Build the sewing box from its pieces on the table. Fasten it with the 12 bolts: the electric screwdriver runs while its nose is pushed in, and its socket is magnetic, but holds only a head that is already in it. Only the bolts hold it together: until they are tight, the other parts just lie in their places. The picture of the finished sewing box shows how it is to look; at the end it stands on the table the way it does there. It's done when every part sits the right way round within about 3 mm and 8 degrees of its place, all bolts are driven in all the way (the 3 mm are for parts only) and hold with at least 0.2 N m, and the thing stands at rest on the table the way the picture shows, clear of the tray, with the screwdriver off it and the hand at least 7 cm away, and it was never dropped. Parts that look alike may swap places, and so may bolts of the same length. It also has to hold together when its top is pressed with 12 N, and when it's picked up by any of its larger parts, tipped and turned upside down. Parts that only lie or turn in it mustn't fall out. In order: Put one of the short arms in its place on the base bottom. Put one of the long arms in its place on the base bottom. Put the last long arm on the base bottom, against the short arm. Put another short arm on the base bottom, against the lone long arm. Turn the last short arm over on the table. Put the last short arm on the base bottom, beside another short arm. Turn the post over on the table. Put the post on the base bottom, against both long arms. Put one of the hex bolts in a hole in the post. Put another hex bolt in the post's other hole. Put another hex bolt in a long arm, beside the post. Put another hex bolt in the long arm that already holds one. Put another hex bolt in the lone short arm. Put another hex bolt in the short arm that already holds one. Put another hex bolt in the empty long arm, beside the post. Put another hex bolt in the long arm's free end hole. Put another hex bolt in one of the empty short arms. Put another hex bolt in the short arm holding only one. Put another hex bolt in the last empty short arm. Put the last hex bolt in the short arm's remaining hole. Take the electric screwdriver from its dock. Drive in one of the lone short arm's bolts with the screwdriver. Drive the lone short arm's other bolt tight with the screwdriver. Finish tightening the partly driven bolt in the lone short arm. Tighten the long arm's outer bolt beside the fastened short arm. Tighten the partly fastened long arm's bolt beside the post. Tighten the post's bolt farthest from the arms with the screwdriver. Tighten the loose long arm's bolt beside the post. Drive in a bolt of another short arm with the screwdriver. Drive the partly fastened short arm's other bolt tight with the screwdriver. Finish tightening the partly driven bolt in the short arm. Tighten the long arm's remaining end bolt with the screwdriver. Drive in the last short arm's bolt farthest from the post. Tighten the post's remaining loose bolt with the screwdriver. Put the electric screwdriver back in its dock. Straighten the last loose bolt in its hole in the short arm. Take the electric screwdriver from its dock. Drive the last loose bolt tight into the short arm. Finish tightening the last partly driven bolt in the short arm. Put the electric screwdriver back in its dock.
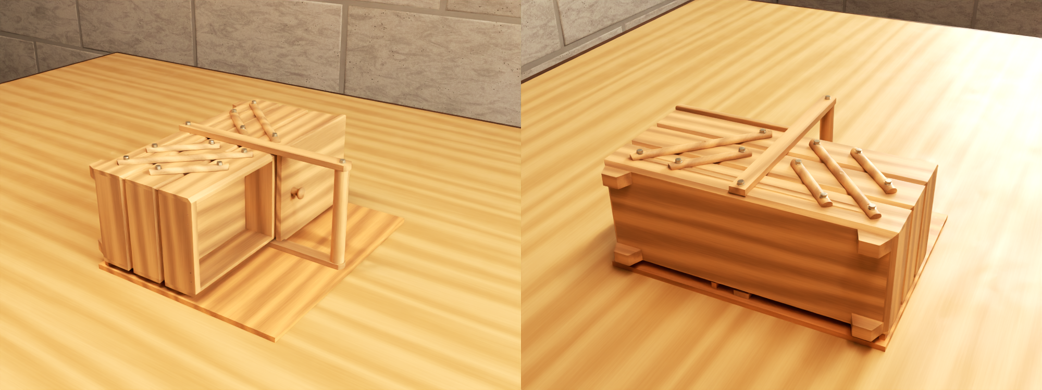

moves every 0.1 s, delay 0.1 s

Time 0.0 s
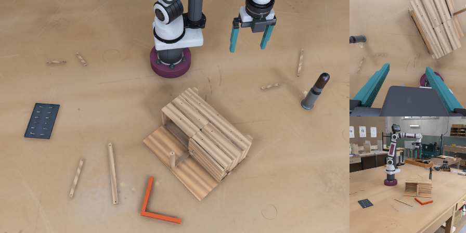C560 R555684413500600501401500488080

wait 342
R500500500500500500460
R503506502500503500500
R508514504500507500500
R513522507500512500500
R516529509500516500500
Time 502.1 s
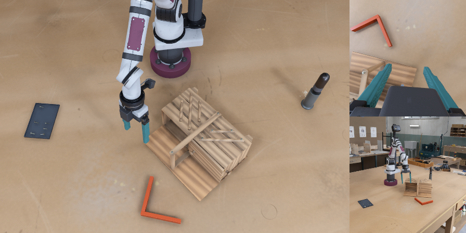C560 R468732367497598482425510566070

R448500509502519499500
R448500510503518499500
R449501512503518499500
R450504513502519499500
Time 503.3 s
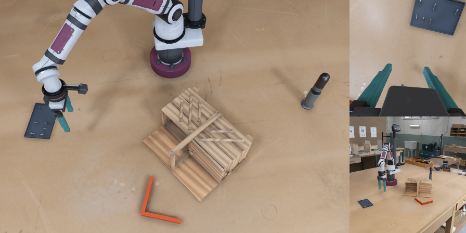C560 R407745388497600495503505600070

R466529526502518499500
R466528526502518499500
R468529523502517499500
R473529519502514500500
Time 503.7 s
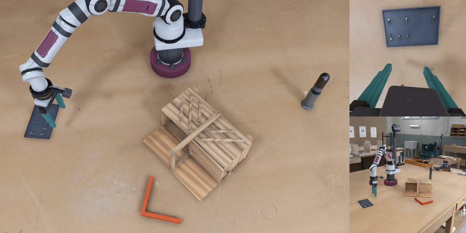C560 R393757399500600498530502595070

R483526513501509500500
R491522506500504501500
R496513502500502501500
R499505501
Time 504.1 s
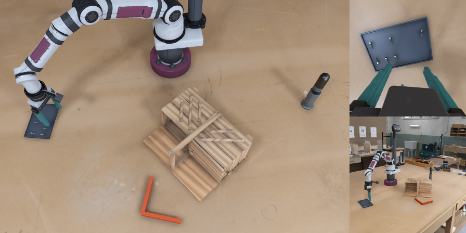C560 R386767403500600500541500591070

R500501500
hold
hold
hold
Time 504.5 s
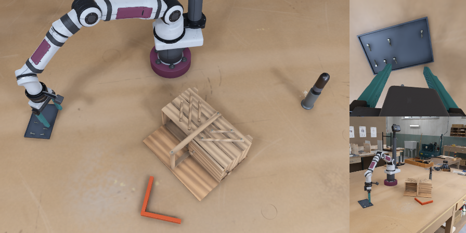C560 R386768403500600500541500591070

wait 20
R500501500
R500504500
R501507500
R501506500
R502504501500498500500
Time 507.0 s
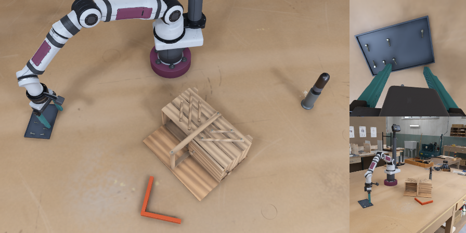C560 R386770403500600500541500591070

R505502502500494500500
R510501504500489500500
R517501506500484500500
R521500508501482499500
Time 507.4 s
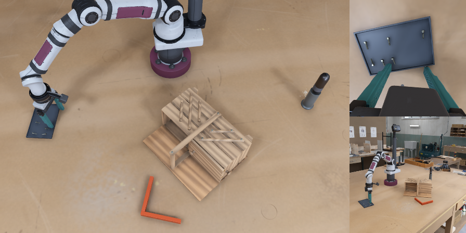C560 R390770405499600499527501596071

R521500511501481499500
R520500512501480499500
R519501513501480499500
R518501514501480498500
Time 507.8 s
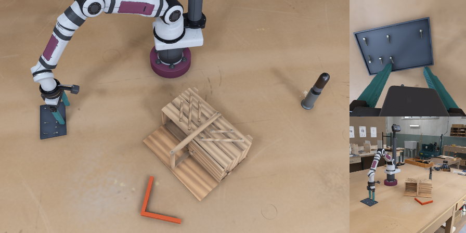C560 R397770410498600500500500600071

R518501515501480498500
R517501517502479498500
R515501519502479498500
R514501519502479498500
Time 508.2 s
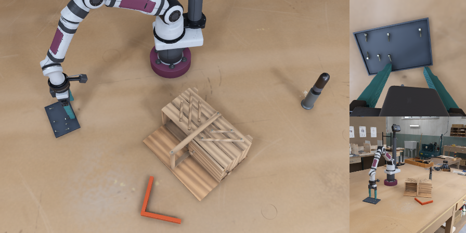C560 R402770416498600499473500596071

R513501519501479498500
R511501520501480498500
R509501521501480499500
R507501521501480499500
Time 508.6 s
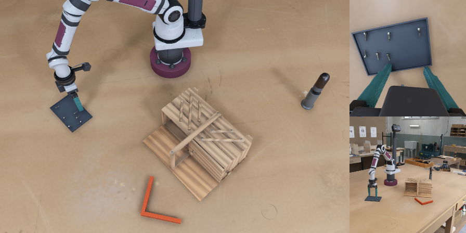C560 R406770424499600498447501585071

R506500522502480499500
R506500522502480499500
R504500522502480500500
R501500522502479500500
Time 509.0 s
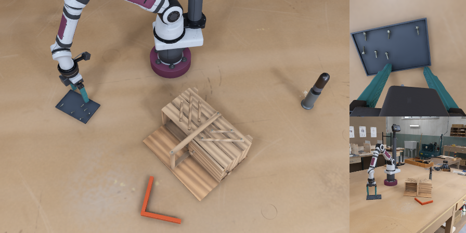C560 R407770431499600499428501569071

R500501522502479499500
R498501522501480500500
R498501522501480500500
R496501522501479500500
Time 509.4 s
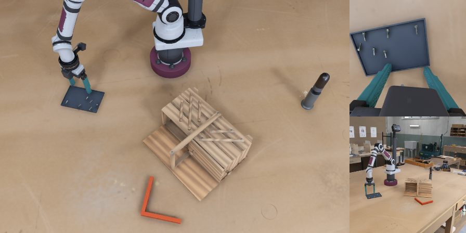C560 R406770441500600499410500543071

R493500521501479500500
R492500519502481500500
R492500517502483500500
R493500514501486501500
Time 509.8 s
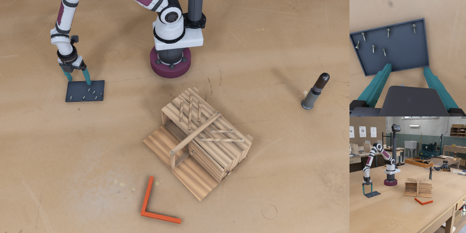C560 R404770448501600499402501518071

R496500508501492501500
hold
hold
hold
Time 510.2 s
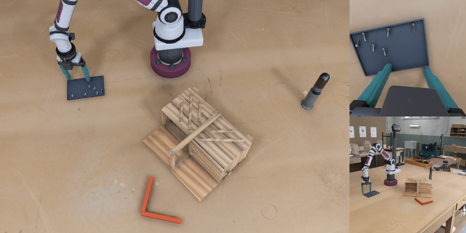C560 R403770449500600499401500512071

hold
hold
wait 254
R499498502
R499493502
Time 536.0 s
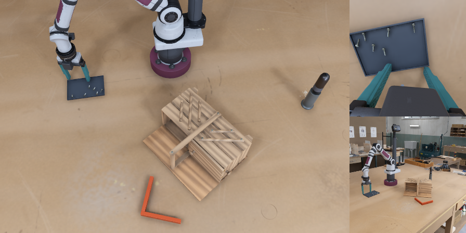C560 R403770450500600499401500512071

R500487501502499500493
R500485497506498500500
R499487493510497500493
R498493490514496500500
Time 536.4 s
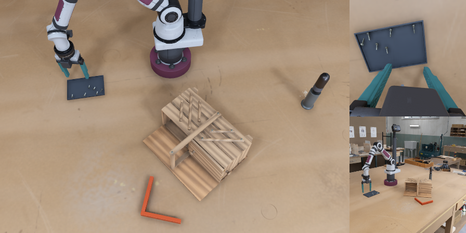C560 R402764449500600508400499509063

R498498488517496500493
R498499487519497501500
R497499487519497501493
R497499488518496500500
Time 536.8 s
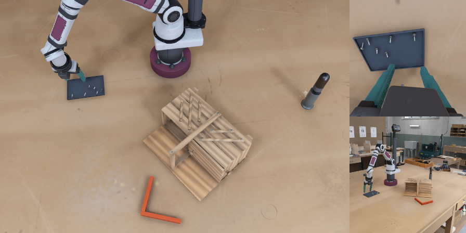C560 R402763443498594534400497503049

R498498488518496500493
R498498487518496500500
R498498487518496500493
R498498487518496501500
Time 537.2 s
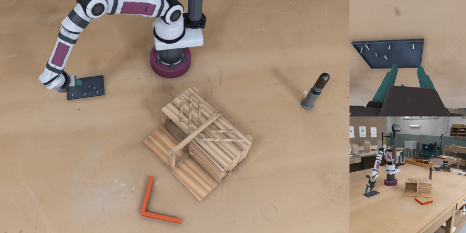C560 R401762439496583556400497497036

R498498487518495501493
R497498487518496500500
R497498487518496500493
R497500488518496500500
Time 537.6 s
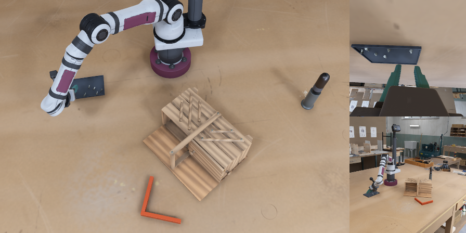C560 R400761432491562578401499490021

R498505490515496500493
R499514494508498500500
R499516498503499500500
R499510499
